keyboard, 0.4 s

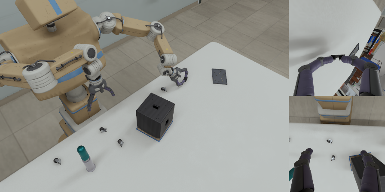R -234 832 680, 0 100 0, 74 0 67, 126, tips 0 -74 146, 0 74 147. L 259 998 1002, 67 68 30, 42 -68 60, 18, tips 0 19 130, 0 -16 130. Base. Camera 1038, -1 76 65, 100 2 0

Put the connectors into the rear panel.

L> d12 r3 i26 e19 j10 x15
